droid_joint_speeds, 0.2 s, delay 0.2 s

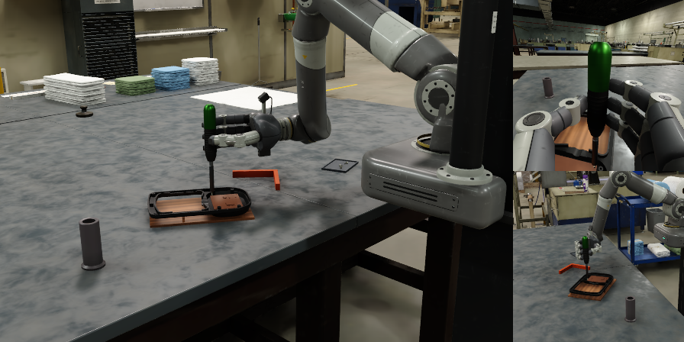R joints -5 53 -20 113 63 126 -115, 617 156 174, 35 94 -1, 94 -35 -1, 24, tips 0 -26 175, 30 21 178, 0 21 178, -30 22 178. Torso joints 705. Base. Camera -533 1065 542, 70 -64 -30, -68 -73 -1

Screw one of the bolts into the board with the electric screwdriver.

[0.00, 0.01, 0.00, -0.01, 0.00, 0.00, 0.00, 0.94, 0.000, 0.000, 0.000, 0.000, 0.000, 0.000, 0.000, 0.000, 0.000, 0.000, 0.000, 0.000, 0.000, 0.000, 0.000, 0.00]
